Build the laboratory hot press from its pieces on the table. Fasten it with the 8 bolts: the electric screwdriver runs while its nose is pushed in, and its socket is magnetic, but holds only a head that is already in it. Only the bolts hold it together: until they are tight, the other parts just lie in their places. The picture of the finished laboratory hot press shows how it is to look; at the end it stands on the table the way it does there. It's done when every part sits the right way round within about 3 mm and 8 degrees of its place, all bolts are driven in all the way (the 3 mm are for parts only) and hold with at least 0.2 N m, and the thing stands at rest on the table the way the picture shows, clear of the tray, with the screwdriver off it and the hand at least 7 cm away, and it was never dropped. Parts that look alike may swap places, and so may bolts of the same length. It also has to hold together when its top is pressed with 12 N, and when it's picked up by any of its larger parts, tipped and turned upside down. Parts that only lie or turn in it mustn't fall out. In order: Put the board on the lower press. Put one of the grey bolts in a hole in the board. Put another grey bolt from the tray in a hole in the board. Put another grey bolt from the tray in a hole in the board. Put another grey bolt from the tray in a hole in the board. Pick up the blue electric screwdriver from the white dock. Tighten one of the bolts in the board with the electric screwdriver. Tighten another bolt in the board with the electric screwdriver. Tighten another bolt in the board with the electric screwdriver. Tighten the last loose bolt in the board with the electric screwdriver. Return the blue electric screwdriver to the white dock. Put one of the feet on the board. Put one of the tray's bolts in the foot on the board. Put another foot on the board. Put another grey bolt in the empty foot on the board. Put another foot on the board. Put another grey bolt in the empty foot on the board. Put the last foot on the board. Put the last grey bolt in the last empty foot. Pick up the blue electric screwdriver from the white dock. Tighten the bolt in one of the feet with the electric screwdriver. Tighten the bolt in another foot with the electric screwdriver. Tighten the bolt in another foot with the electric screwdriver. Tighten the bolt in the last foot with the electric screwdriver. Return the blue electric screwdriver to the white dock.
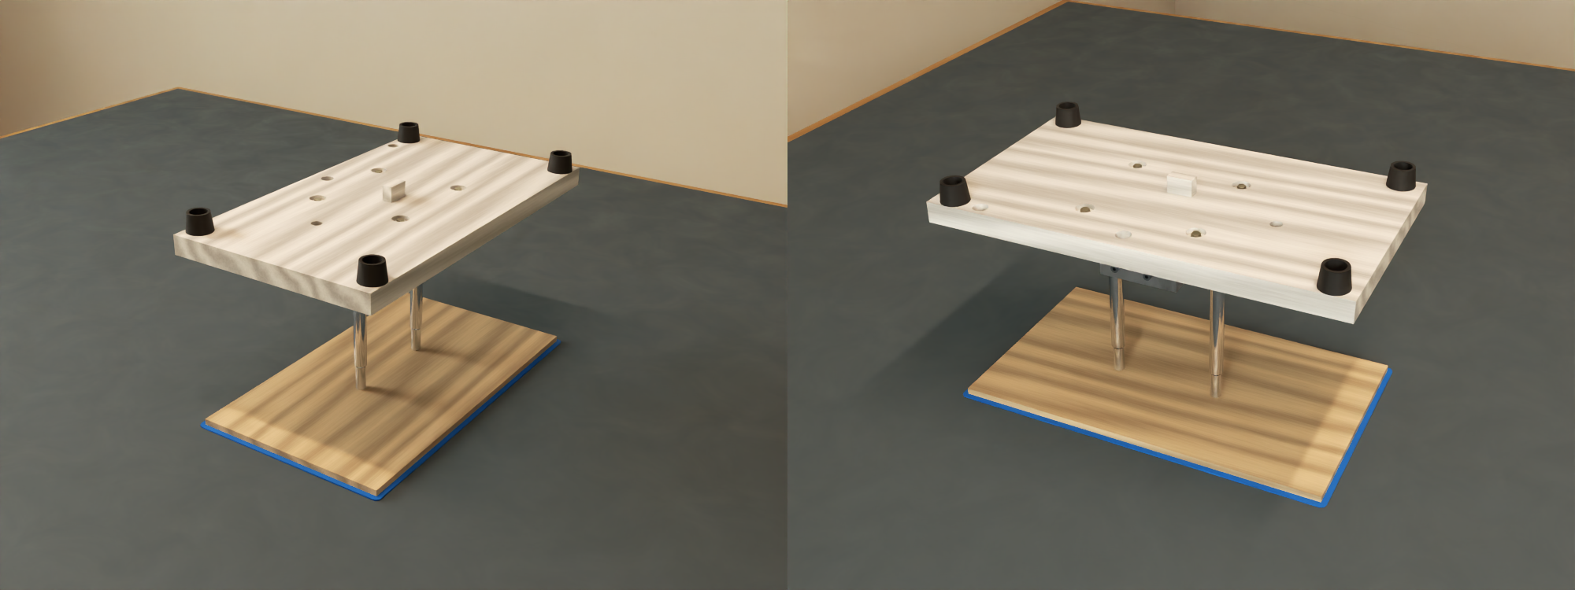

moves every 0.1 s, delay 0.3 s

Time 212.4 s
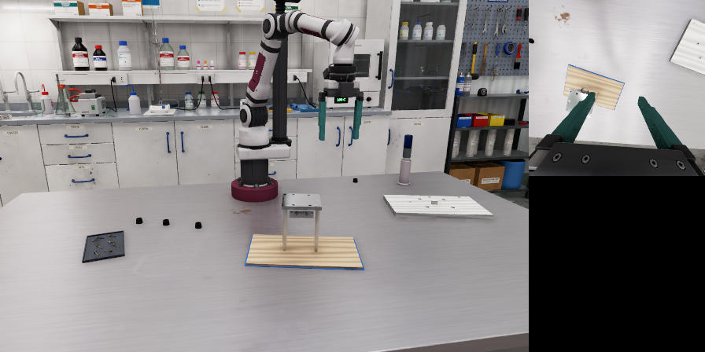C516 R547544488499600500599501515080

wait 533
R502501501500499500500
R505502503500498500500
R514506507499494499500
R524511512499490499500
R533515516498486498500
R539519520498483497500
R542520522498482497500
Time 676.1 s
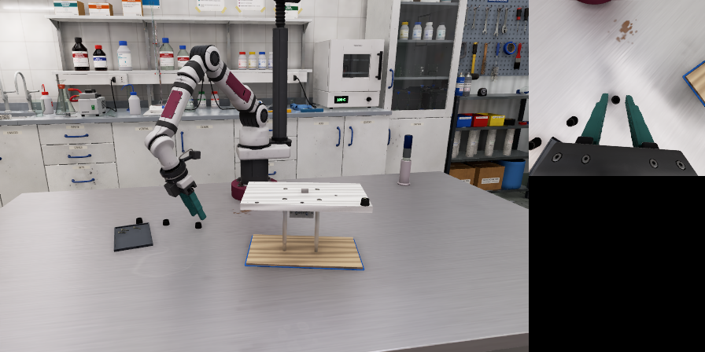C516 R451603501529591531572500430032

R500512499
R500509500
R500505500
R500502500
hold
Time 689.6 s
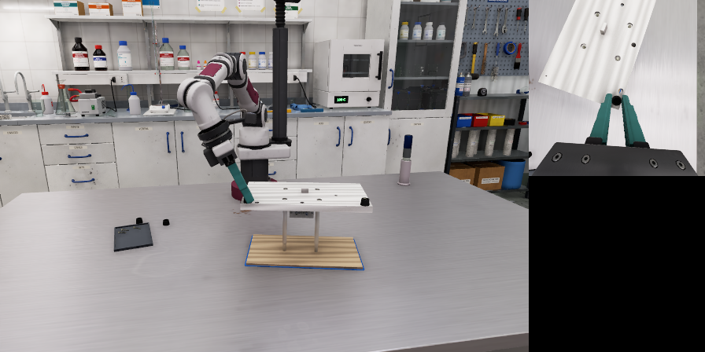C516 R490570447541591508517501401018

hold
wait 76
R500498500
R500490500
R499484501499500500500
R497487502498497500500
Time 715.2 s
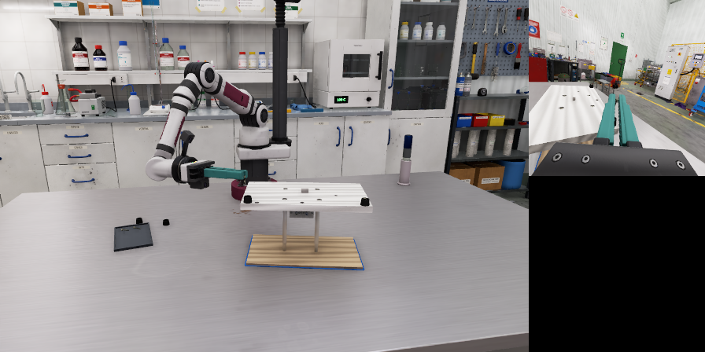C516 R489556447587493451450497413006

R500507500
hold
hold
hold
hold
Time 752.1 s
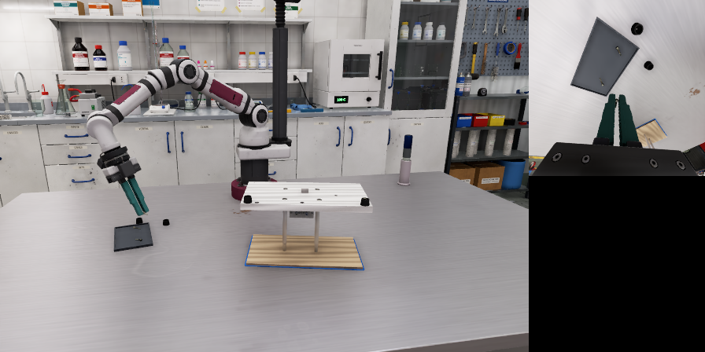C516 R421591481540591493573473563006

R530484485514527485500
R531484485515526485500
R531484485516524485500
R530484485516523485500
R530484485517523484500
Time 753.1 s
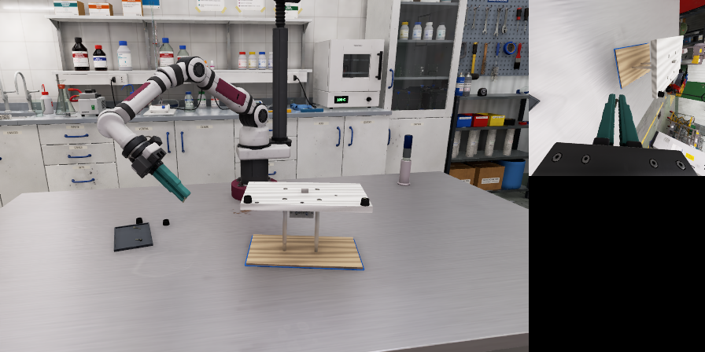C516 R452575466571569486561430462006

R531484484523517483500
R530484484524516483500
R530484485524514483500
R530484485524513483500
R529485485525512483500
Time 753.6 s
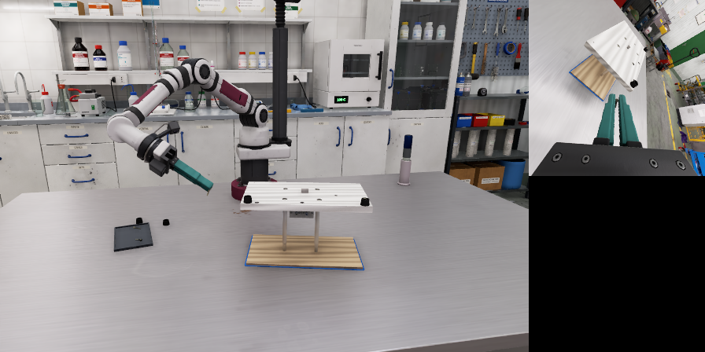C516 R469566457584552484520443420006

R527486486524510484500
R523489488520508486500
R516497492514505490500
R510506496508503495500
R504513498503502498500
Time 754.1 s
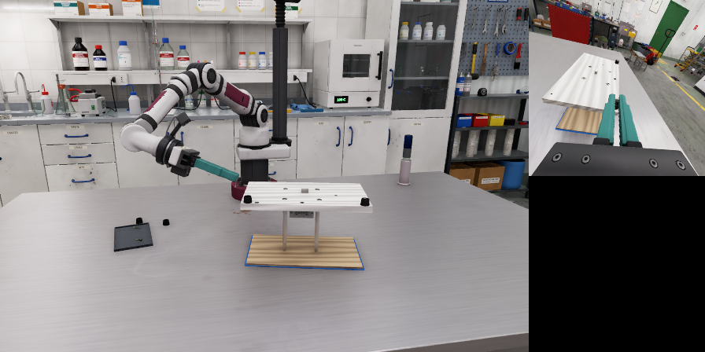C516 R485558449593532484488485402006

R501514499
R500508500500500500500
hold
hold
hold
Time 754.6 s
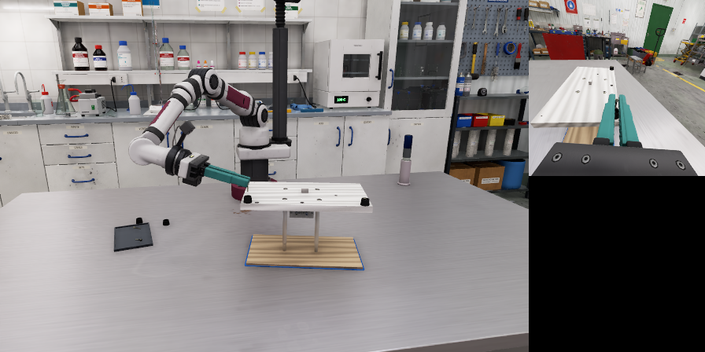C516 R490561447595525482482500402006

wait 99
R500502500
R500503500
R500503499
R500504499
R500504499
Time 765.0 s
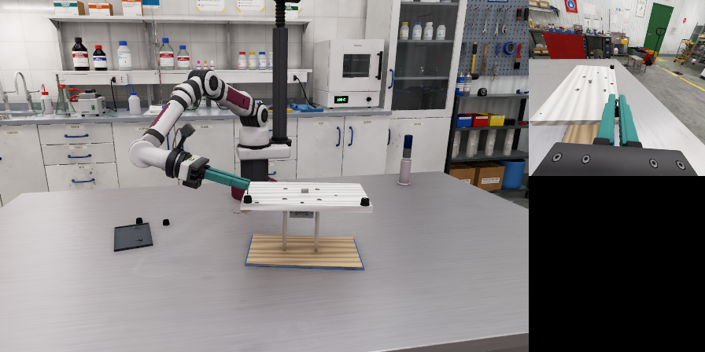C516 R490562447595525483482500402006

R500504500
R500503500
R499502500
R499502500
R500502500
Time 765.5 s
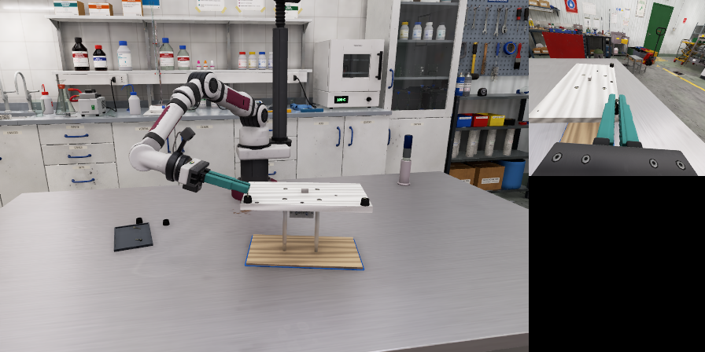C516 R490564446595525483482500402006

hold
R500501500
R500502500
R500502500
R500502500
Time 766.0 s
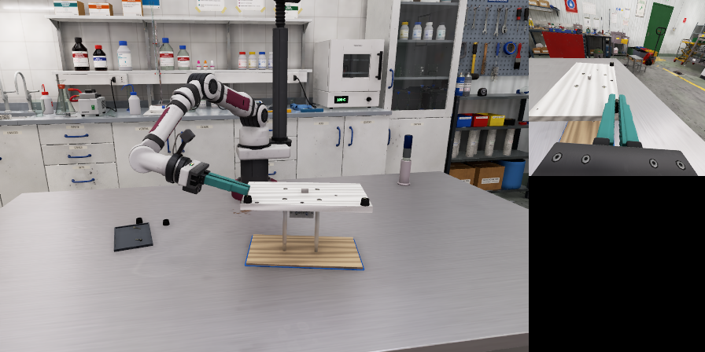C516 R490564446595526483482500402006

hold
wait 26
R500500500500500500509
hold
hold
hold
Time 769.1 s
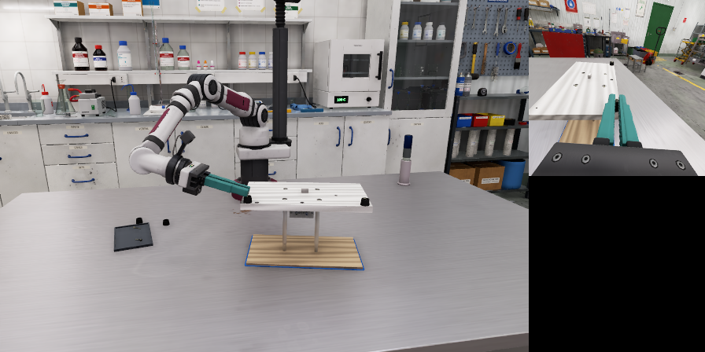C516 R490565446595526483482500402006

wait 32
R500500500500500500514
R500500500500500500508
hold
R500500500500500500497
hold
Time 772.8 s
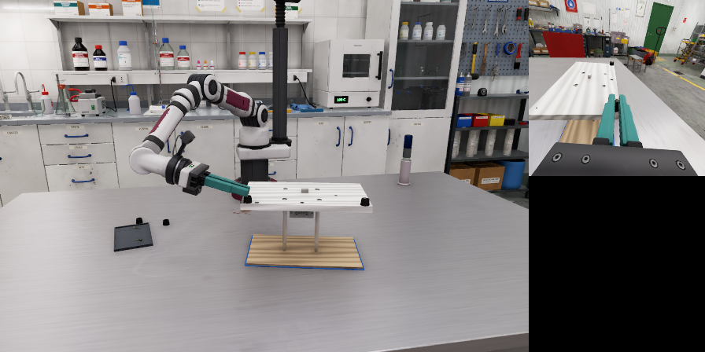C516 R490565446595526483482500402012

R500500500500500500497
hold
hold
hold
hold
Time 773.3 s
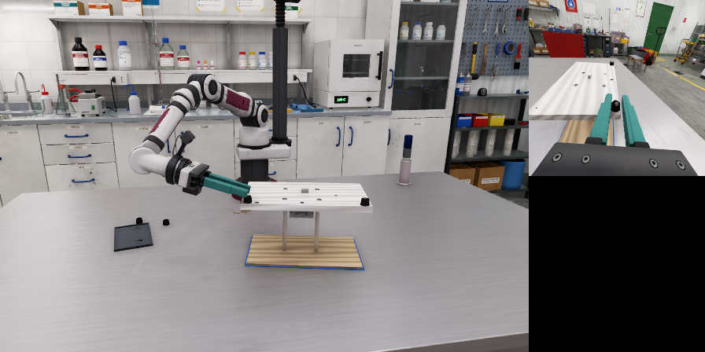C516 R490565446595526483482500402016

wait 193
R500494500
R500485500
R497485502500500501500
R494493506500499503500
R486502513499498507500
R477512522498496512500
R471517528497494515500
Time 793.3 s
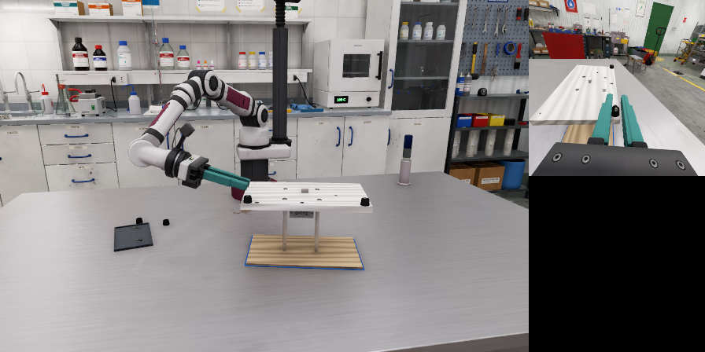C516 R490561447595526482482500402015

R467519531497493516518
R465521533498492517500
R464521534498491517500
R464521534499490517500
R464521534499490517500
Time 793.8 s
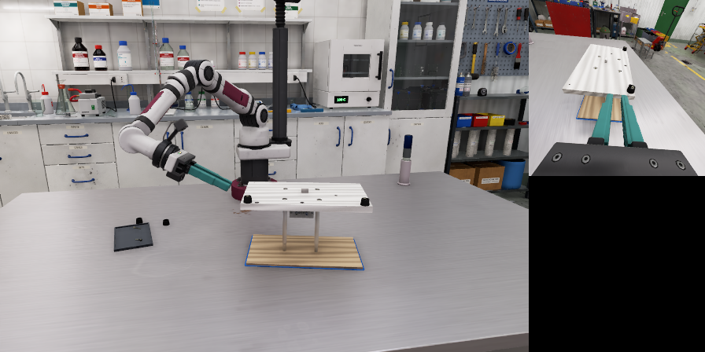C516 R477567459588545487489493401015

R465521534499489516500
R465521533499488515500
R465521533500487515500
R465521533500487515500
R464521533500486514500
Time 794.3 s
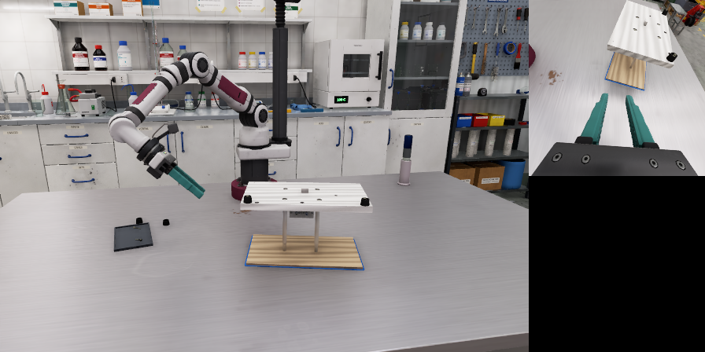C516 R458578477572569499509489401033

R464521534501485513500
R465520532501486512500
R467519530501486511500
R475518524502489509500
R483517515501492507500
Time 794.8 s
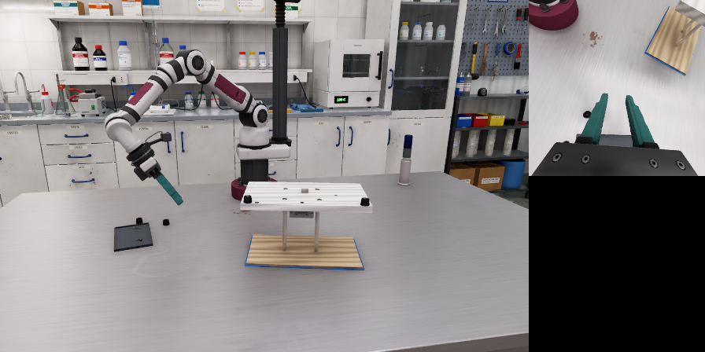C516 R438589496551585513535493407033

R491517508501495504500
R497517503
R499513500
R500506500
hold
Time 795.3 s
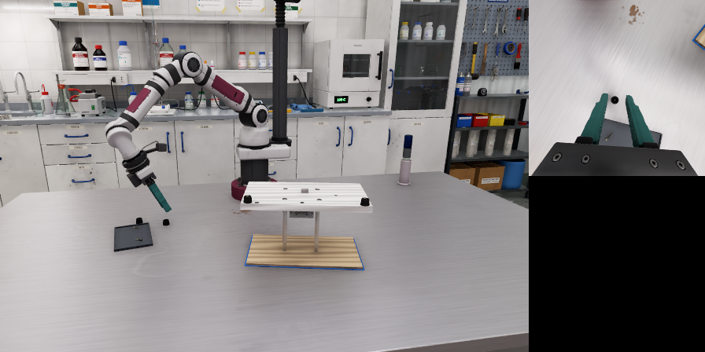C516 R427599507537590522551500414033

hold
hold
hold
hold
hold
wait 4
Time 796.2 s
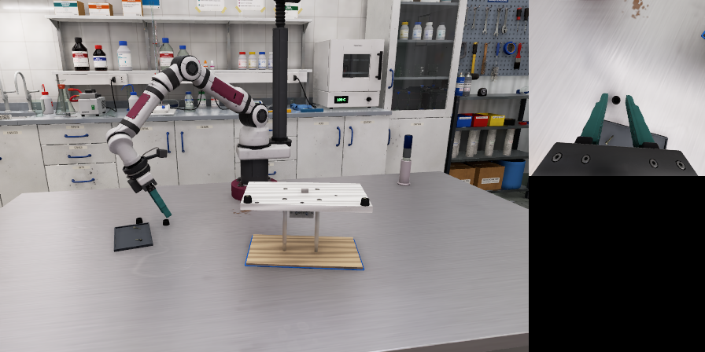C516 R427603507536591522551501414033

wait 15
R500502500
R500506500
R500510500
R500512500
R500512500
R500510500
R500506499
hold
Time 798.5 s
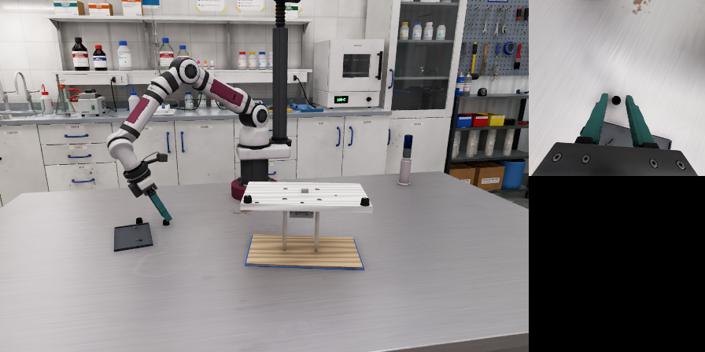C516 R427606507536590522551501414033

R500501500
R500500500500500500468
hold
hold
hold
hold
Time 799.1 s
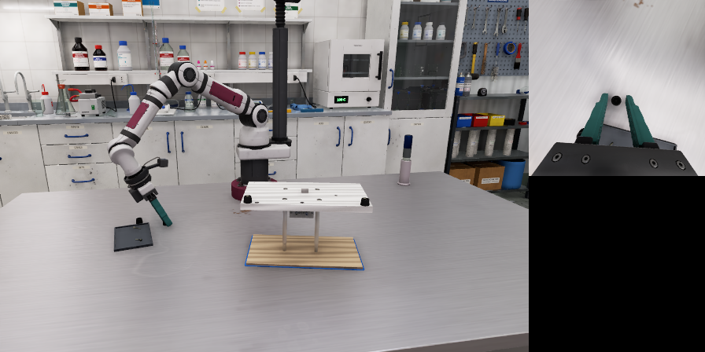C516 R427609507536590522551501414033

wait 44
R500499500
R500496500
R500486500
R501473499
R505463494500500500500
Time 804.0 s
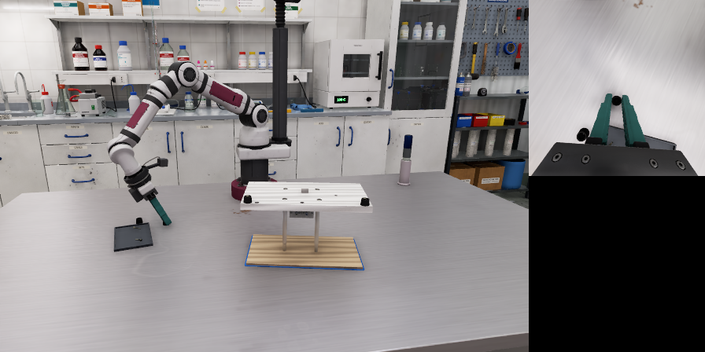C516 R427609507536590522551501414018

R511458486500499501500
R518457479
R522459475500499500500
R525461473500498500500
R528462473500498500500
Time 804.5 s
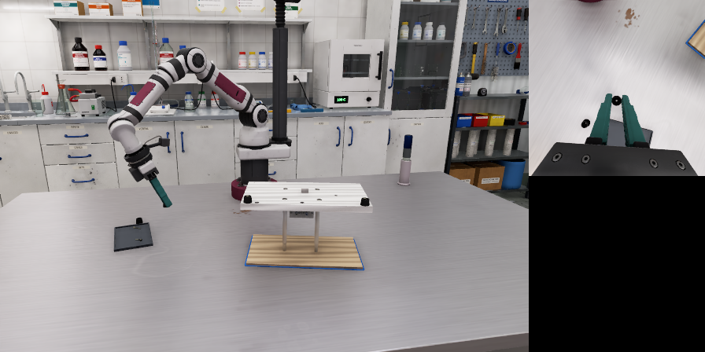C516 R430591502534591522552501414018

R530463474500499500500
R532465474500499500500
R536471474500498500500
R540478474499498500500
R543487475499498500500
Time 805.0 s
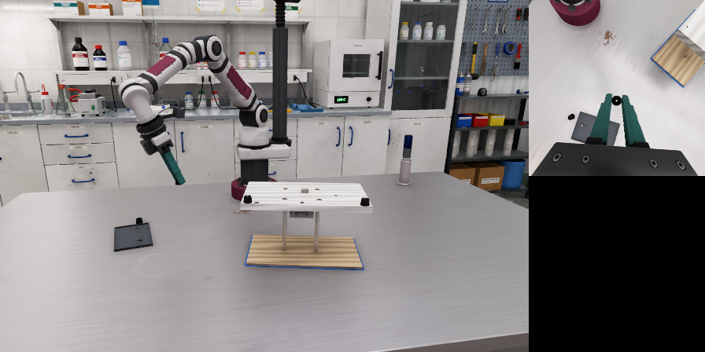C516 R444571488531592523554503416018

R545494477499498499500
R548499479499498499500
R550500482499498499500
R551500484499498499500
R551500487499498499500
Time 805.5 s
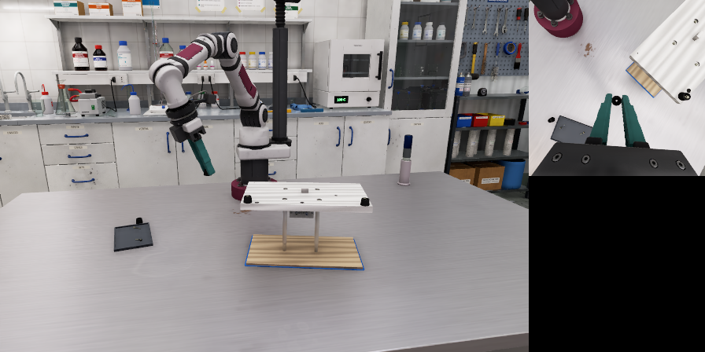C516 R467562475529593524558503418018

R552500490500498499500
R552500492500498498500
R553500495499498498500
R553500498499497498500
R552500501500497498500
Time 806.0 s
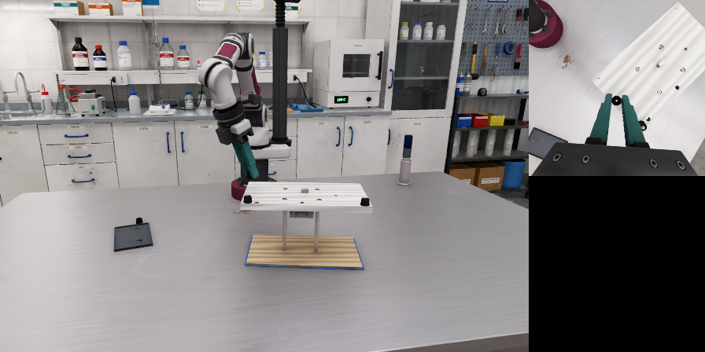C516 R494562467528593525561503421018

R552500503500498498500
R552500506500498498500
R551500510501497498500
R550500512501497498500
R550500514501498498500
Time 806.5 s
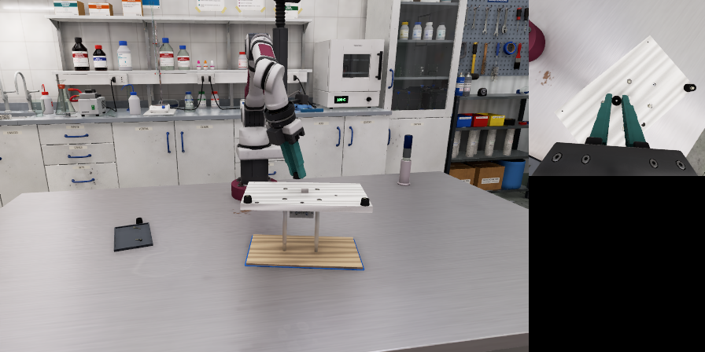C516 R522562467528592526565501424018

R548500516501498498500
R544501517501497497500
R535503514
R523507510501499499500
R513512506501499499500
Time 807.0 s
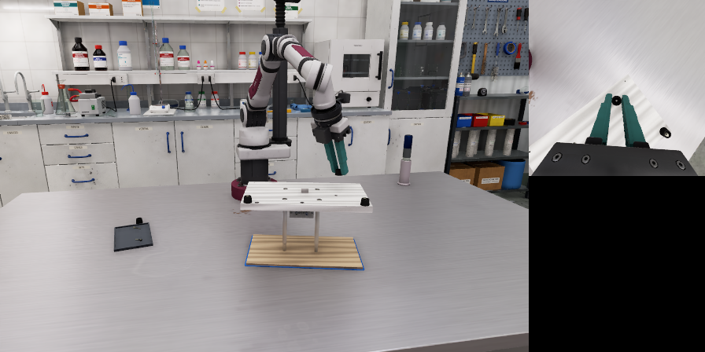C516 R549562475528592529569501428018

R505515502
R501512500
R500506500
hold
hold
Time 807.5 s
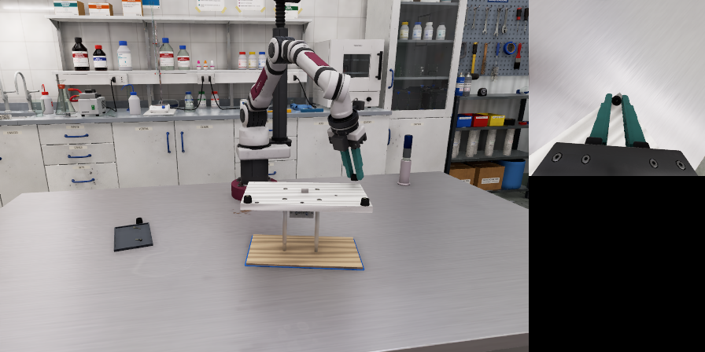C516 R557568478530591530571501429018

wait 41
R500501500
R500502500
R500503500
R500503500
R500502500
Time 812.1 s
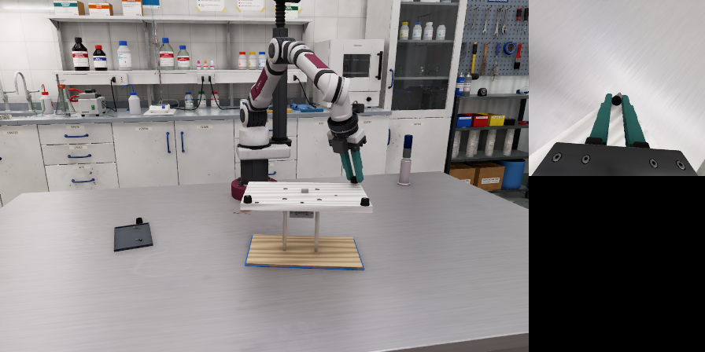C516 R557569478530591530571500429018

R500501500
R500501500
R500501500
R500501500
hold
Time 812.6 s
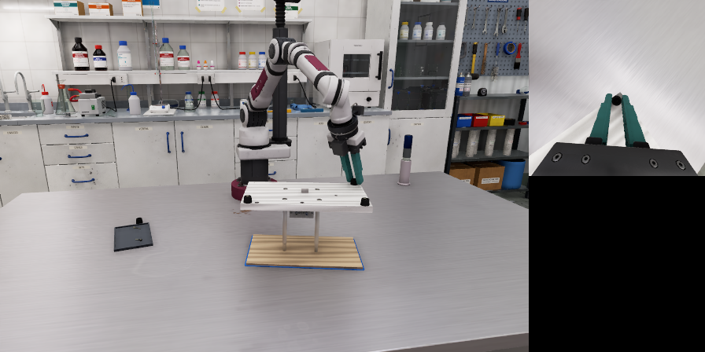C516 R557570478530591530571500429018

hold
hold
hold
hold
hold
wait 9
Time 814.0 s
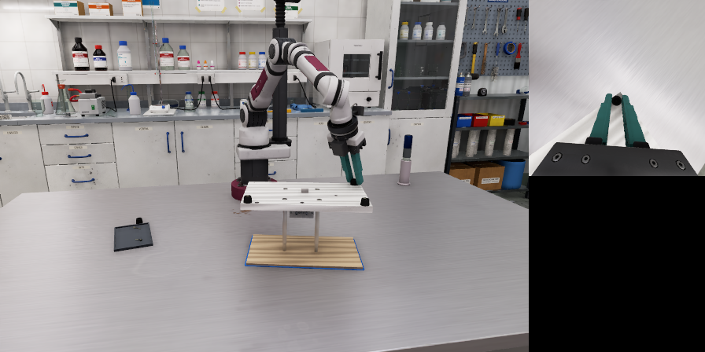C516 R557570478530591530571500429018

hold
hold
hold
hold
hold
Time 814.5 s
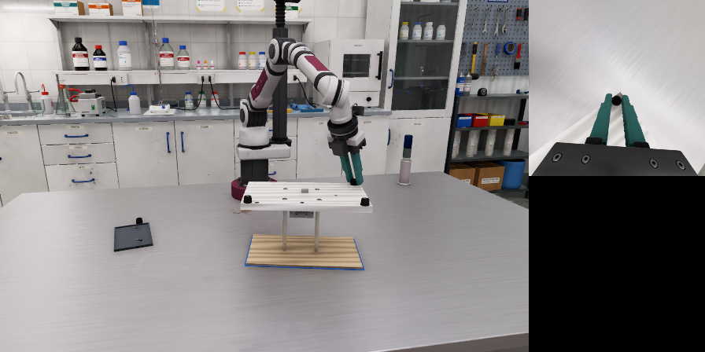C516 R557570478530591530571500429018

hold
R500501500500500500514
R500501500500500500509
hold
hold
hold
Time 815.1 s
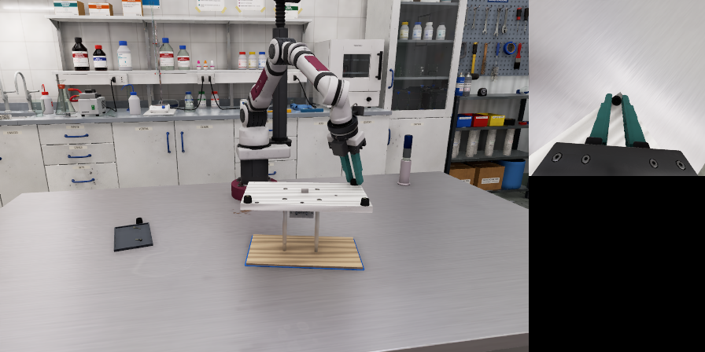C516 R557570478530590530571501429018

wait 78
R500499500
R500494500
R500486500
R498476499499499500500
R495469497499498500500
R486476491497495499500
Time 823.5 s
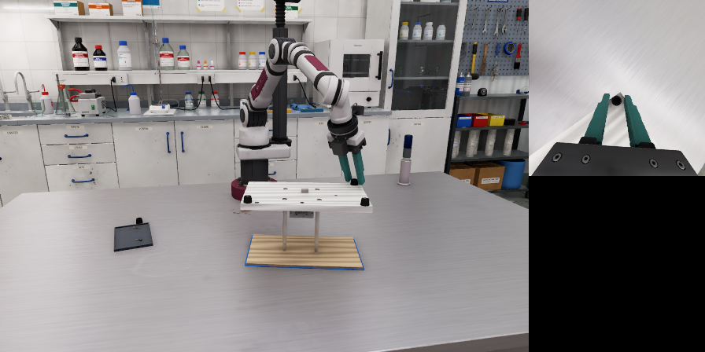C516 R557569478530591530571500429027

R475490484494491498490
R465497479492487497500
R457500476491485497500
R454500476491484498500
R452500478490483499500
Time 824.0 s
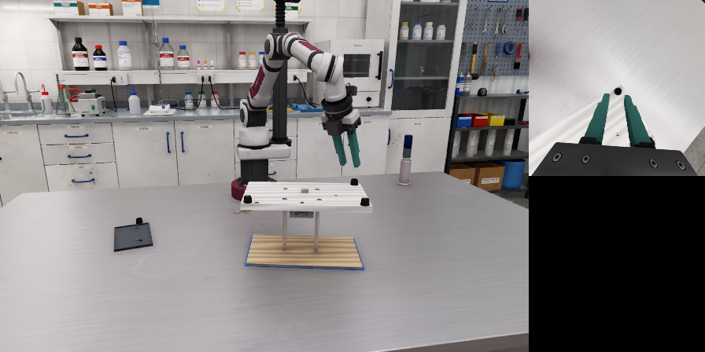C516 R551558474529592527576495435027

R451500482490483499500
R450501484491483500500
R449501486492482500500
R449501489492482500500
R449501492492482501500
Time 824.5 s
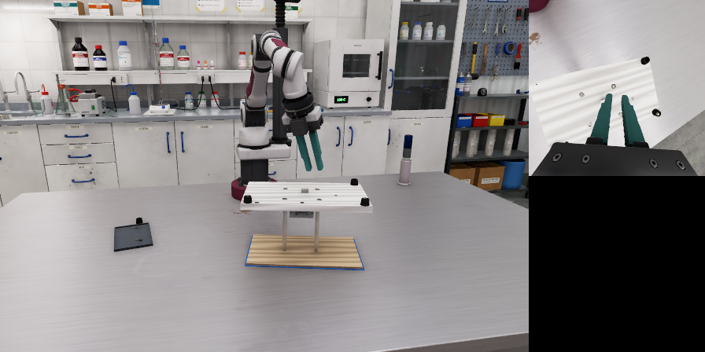C516 R526557463527594520591482463017

R449501494492482502500
R447500497493482502500
R447500499494481502500
R447500502494481502500
R447501505495481502500
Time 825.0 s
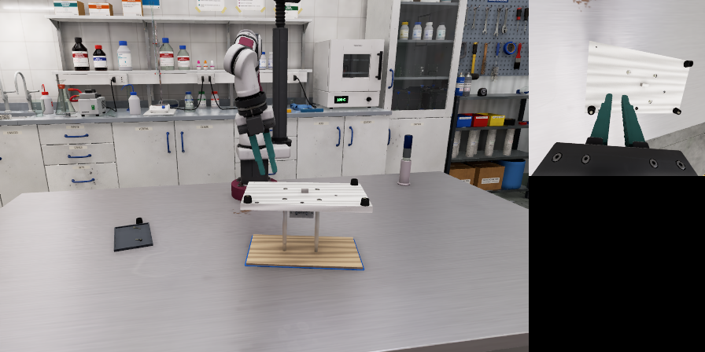C516 R498558457522597513598478498017

R448501507495481502500
R448501509496481502500
R449501512496481502500
R449501514497480503500
R450504517497480503500
